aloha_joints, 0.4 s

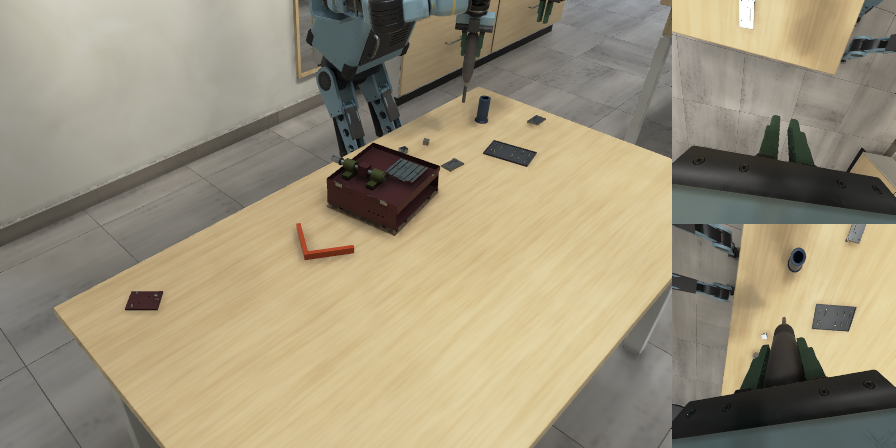R joints 116 26 -84 100 97 -97 136, 465 -82 1059, 0 0 -100, 87 49 0, 36. L joints 109 67 -77 106 -87 101 -51, 457 378 1046, -1 -1 -100, -100 1 1, 13. Torso joints 454. Base. Camera 1411 -1620 1768, -56 55 -62, 71 71 0
[1.901, 1.165, -1.342, 1.848, -1.520, 1.770, -0.890, 0.12, 2.029, 0.450, -1.467, 1.750, 1.684, -1.698, 2.368, 0.33, 0.454, 0.000, 0.000, 0.000]

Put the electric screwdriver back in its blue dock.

[1.901, 1.163, -1.342, 1.849, -1.521, 1.771, -0.888, 0.12, 2.030, 0.452, -1.465, 1.750, 1.686, -1.699, 2.366, 0.00, 0.454, -0.008, 0.039, 0.002]
